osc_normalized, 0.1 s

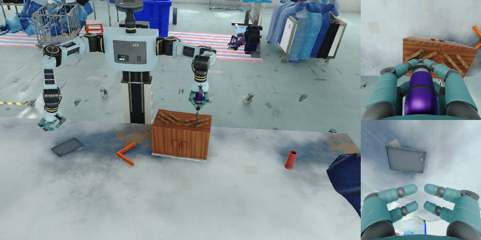R 557 -348 926, -14 -21 -97, 83 -55 0, 10, tips 19 -13 109, 19 13 109, -19 13 109, -19 -13 109. L 532 401 1098, -2 1 -100, -1 -100 -1, 8, tips 18 12 130, 19 -12 130, -19 -5 128, -19 5 128. Base. Camera 1777 289 1832, -83 2 -56, -1 100 5

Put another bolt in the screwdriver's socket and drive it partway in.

[0.000, 0.000, 0.000, 0.000, 0.000, 0.000, 0.83, 0.000, 0.000, 0.000, 0.000, 0.000, 0.000, 0.000, 0.000, 0.000, 0.000, 0.000, 0.000, -0.003, 0.000, -0.002, 0.000, 0.000, 0.000, 1.00, 0.000, 0.000, 0.000, 0.000, 0.000, 0.000, 0.000, 0.000, 0.000, 0.000, 0.000, 0.000, 0.000, 0.000, 0.000]
